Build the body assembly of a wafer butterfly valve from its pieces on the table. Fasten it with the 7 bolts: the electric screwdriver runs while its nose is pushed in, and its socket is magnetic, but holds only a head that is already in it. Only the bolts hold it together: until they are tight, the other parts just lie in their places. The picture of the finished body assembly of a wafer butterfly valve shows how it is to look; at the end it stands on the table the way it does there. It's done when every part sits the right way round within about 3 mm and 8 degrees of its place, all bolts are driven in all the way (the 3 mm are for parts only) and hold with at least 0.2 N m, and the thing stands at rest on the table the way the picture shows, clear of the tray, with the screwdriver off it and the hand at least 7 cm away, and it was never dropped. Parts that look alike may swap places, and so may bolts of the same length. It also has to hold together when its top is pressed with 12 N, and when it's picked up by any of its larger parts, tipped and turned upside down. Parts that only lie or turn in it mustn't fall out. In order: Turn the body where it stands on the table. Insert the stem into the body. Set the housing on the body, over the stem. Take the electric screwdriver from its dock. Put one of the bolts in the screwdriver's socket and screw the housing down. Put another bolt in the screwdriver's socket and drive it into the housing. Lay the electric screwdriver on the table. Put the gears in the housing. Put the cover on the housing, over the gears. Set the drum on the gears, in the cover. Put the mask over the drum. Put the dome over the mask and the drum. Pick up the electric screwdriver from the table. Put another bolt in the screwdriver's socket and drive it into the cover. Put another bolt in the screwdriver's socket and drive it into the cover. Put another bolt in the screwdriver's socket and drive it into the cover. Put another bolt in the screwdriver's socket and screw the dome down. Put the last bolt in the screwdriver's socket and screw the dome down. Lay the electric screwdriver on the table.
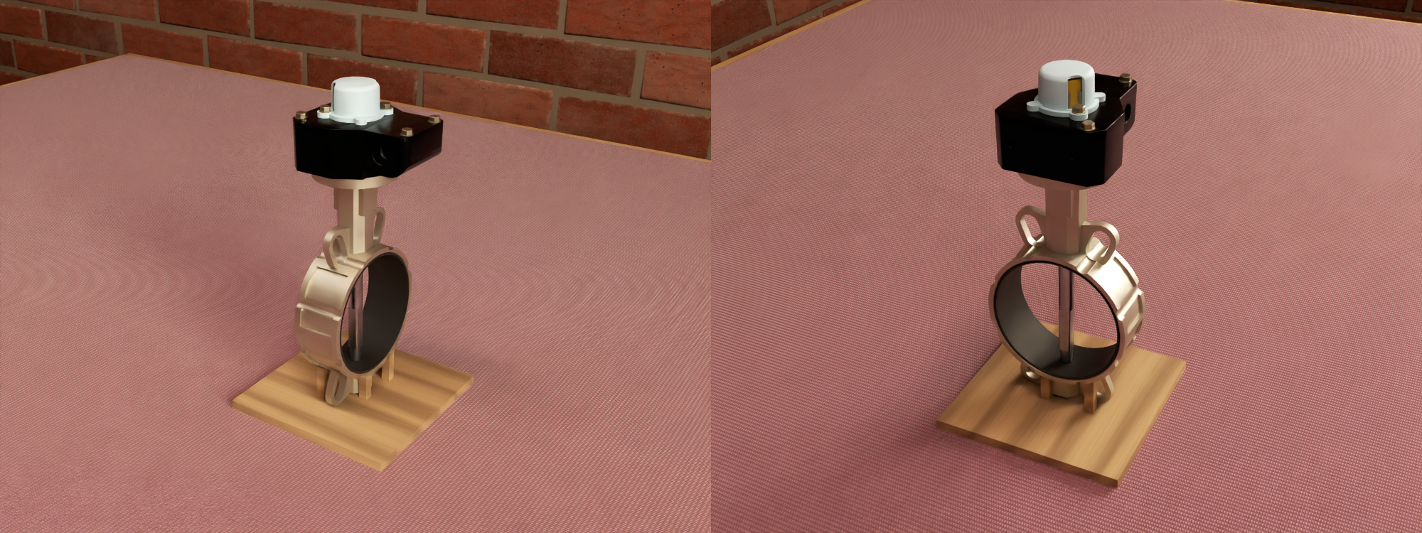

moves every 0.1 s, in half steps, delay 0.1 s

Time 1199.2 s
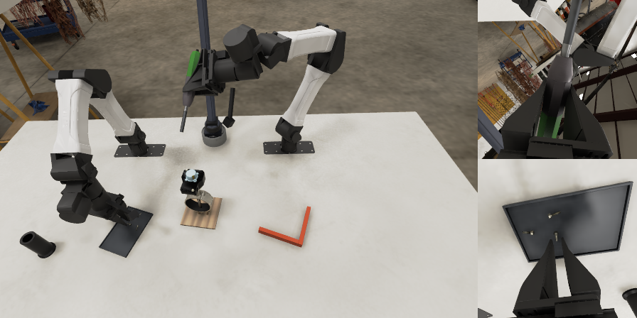C549 R408672342500600493477493403013 L463590397407522529465424446030

hold
R491524505
R495514503501500502500
R501502497499500498500
R502498499
R502498499499500498500
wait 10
R500500500500500500500
R498502501
R499502503503500501500
R498504504503500501496
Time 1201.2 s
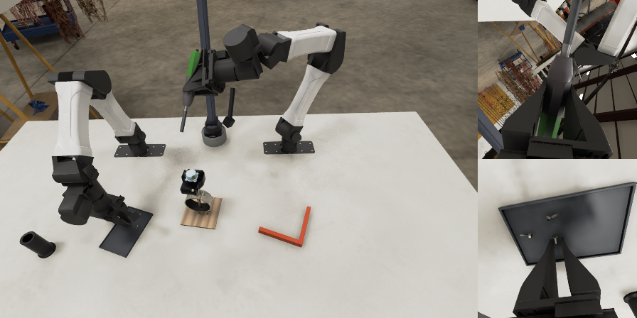C549 R409674341500600493477493403013 L463590397407522529465424446030

hold
R498502504503500501497
hold
R499502503503500501497
hold
